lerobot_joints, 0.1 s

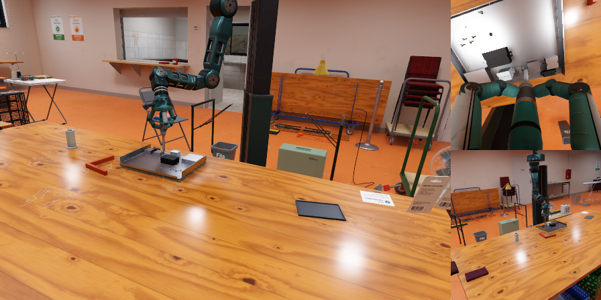R joints -28 6 95 39 -92 107, 355 225 140, -2 0 -100, 27 -96 0, 24, tips 0 -21 135, 18 10 134, -17 10 134. Torso joints 815. Base. Camera 231 1474 494, -12 -93 -34, -99 11 5
{"j1.pos": -27.8, "j2.pos": 6.4, "j3.pos": 94.8, "j4.pos": 39.4, "j5.pos": -91.5, "j6.pos": 107.0, "grip.pos": 16, "thumb_x.pos": 0.0, "thumb_y.pos": -20.8, "thumb_z.pos": 134.7, "index_x.pos": 17.9, "index_y.pos": 10.3, "index_z.pos": 134.1, "middle_x.pos": -16.7, "middle_y.pos": 9.6, "middle_z.pos": 134.0, "t1.pos": 815.5, "forward.pos": 0.0, "left.pos": 0.0, "turn_left.pos": 0.0}

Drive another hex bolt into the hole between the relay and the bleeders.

{"j1.pos": -27.8, "j2.pos": 6.4, "j3.pos": 95.0, "j4.pos": 39.3, "j5.pos": -91.7, "j6.pos": 107.1, "grip.pos": 6, "thumb_x.pos": 0.0, "thumb_y.pos": -6.0, "thumb_z.pos": 122.6, "index_x.pos": 4.0, "index_y.pos": -6.6, "index_z.pos": 119.1, "middle_x.pos": -9.5, "middle_y.pos": 6.5, "middle_z.pos": 131.7, "t1.pos": 815.6, "forward.pos": 0.2, "left.pos": 0.0, "turn_left.pos": 0.0}
